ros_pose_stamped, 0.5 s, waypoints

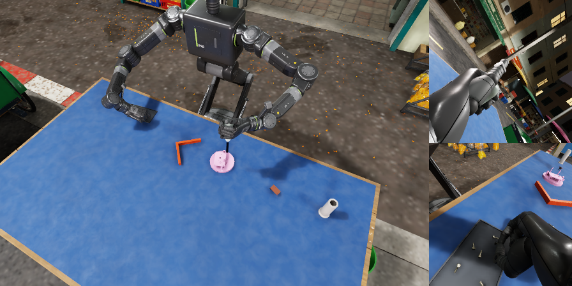R 472 -207 13, -33 -7 -94, -20 98 0, 0, tips 18 39 106, 19 51 108, 6 45 63, -11 43 56, -22 42 51. L 561 293 338, 18 -96 22, -97 -21 -11, 0, tips 67 -95 80, 22 -48 87, 5 -40 81, -11 -38 76, -29 -49 76. Base. Camera 1132 586 1065, -52 -28 -81, -46 89 -1
right_pose: {position: {x: 0.4721, y: -0.2074, z: 0.0128}, orientation: {x: 0.101, y: -0.980, z: 0.018, w: 0.173}}
right_gripper: {position: 0.0000}
right_thumb: {thumb_x: 0.0177, thumb_y: 0.0389, thumb_z: 0.1060}
right_index: {index_x: 0.0191, index_y: 0.0515, index_z: 0.1078}
right_middle: {middle_x: 0.0063, middle_y: 0.0451, middle_z: 0.0626}
right_ring: {ring_x: -0.0105, ring_y: 0.0431, ring_z: 0.0560}
right_little: {little_x: -0.0219, little_y: 0.0416, little_z: 0.0510}
left_pose: {position: {x: 0.5612, y: 0.2929, z: 0.3381}, orientation: {x: 0.459, y: -0.426, z: 0.628, w: 0.462}}
left_gripper: {position: 0.0000}
left_thumb: {thumb_x: 0.0668, thumb_y: -0.0949, thumb_z: 0.0796}
left_index: {index_x: 0.0217, index_y: -0.0485, index_z: 0.0873}
left_middle: {middle_x: 0.0051, middle_y: -0.0404, middle_z: 0.0806}
left_ring: {ring_x: -0.0108, ring_y: -0.0376, ring_z: 0.0757}
left_little: {little_x: -0.0290, little_y: -0.0487, little_z: 0.0762}
base: {forward: 0.0000, left: 0.0000, turn_left: 0.000}

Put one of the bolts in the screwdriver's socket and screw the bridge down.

right_pose: {position: {x: 0.4706, y: -0.2062, z: 0.0208}, orientation: {x: 0.090, y: -0.980, z: 0.020, w: 0.177}}
right_thumb: {thumb_x: 0.0179, thumb_y: 0.0438, thumb_z: 0.1031}
right_index: {index_x: 0.0201, index_y: 0.0458, index_z: 0.1038}
right_ring: {ring_x: -0.0107, ring_y: 0.0434, ring_z: 0.0559}
right_little: {little_x: -0.0215, little_y: 0.0416, little_z: 0.0509}
left_pose: {position: {x: 0.5447, y: 0.2703, z: 0.3328}, orientation: {x: 0.441, y: -0.452, z: 0.624, w: 0.460}}
left_thumb: {thumb_x: 0.0648, thumb_y: -0.0958, thumb_z: 0.0801}
left_index: {index_x: 0.0217, index_y: -0.0468, index_z: 0.0834}
left_middle: {middle_x: 0.0051, middle_y: -0.0409, middle_z: 0.0765}
left_ring: {ring_x: -0.0111, ring_y: -0.0384, ring_z: 0.0734}
left_little: {little_x: -0.0290, little_y: -0.0489, little_z: 0.0748}
base: {forward: 0.0001, left: 0.0000, turn_left: 0.000}
